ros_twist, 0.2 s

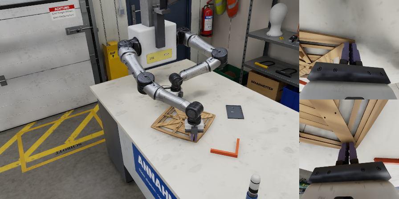R 702 -172 28, 0 1 -100, 57 82 0, 6. L 355 -48 26, 0 0 -100, -43 90 0, 6. Base. Camera 1524 -851 896, -77 40 -51, 49 87 -6

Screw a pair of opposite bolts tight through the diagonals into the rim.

right_twist: {linear: {x: -0.003, y: -0.004, z: -0.001}, angular: {x: 0.00, y: 0.01, z: -2.14}}
right_gripper: {position: 0.006}
left_twist: {linear: {x: -0.003, y: -0.004, z: 0.000}, angular: {x: 0.00, y: 0.00, z: -2.14}}
left_gripper: {position: 0.006}
cmd_vel: {linear: {x: 0.000, y: 0.000}, angular: {z: 0.00}}
